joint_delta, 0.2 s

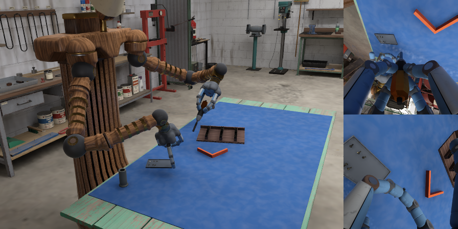R joints 63 53 -95 120 81 -79 26, 517 -65 113, -10 58 -81, 89 42 19, 0, tips 0 -7 162, 129 0 170, 0 7 162, -129 0 170. L joints 64 63 -77 111 105 -85 -72, 591 172 268, -11 -68 -72, 42 63 -66, 25, tips 0 21 179, 22 0 178, 0 -23 179, -21 0 178. Torso joints 317. Base. Camera 1338 -1448 866, -48 81 -33, 87 50 -3

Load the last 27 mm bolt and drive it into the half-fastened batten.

R514479508489515500615500t500503498i500500500m500498500r500500500 L504449497527506523411485t503474484i469500480m499538474r530500481 T499 B500500500
